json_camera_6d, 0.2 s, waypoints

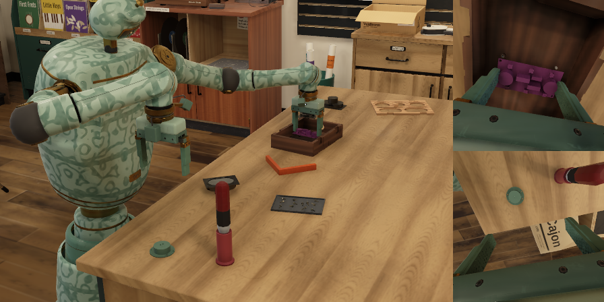R -149 36 1511, 4 93 37, 88 15 -46, 110. L 295 -76 2313, 3 93 38, -81 -20 55, 87. Base. Camera 855, -3 -93 -38
{"right": {"position": [-0.149, 0.036, 1.511], "rotation": [0.480, -0.345, 0.807, 0.877, 0.149, -0.458], "gripper": 0.110}, "left": {"position": [0.295, -0.076, 2.313], "rotation": [-0.584, 0.322, -0.745, -0.812, -0.201, 0.548], "gripper": 0.087}, "base": [0.000, 0.000, 0.000]}

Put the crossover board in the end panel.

{"right": {"position": [-0.149, 0.036, 1.511], "rotation": [0.480, -0.344, 0.807, 0.877, 0.149, -0.457], "gripper": 0.110}, "left": {"position": [0.295, -0.072, 2.314], "rotation": [-0.583, 0.323, -0.746, -0.812, -0.200, 0.548], "gripper": 0.075}, "base": [0.000, 0.000, 0.000]}
